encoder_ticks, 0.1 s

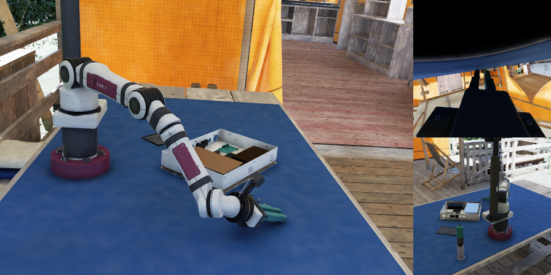R joints 46 87 45 57 80 45, 552 -258 15, 77 51 -39, -45 86 24, 11. Camera 283 -1167 557, 7 93 -35, 100 -5 8
2577,3038,2560,2692,2954,2556,11

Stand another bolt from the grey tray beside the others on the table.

2576,3041,2556,2687,2955,2554,11
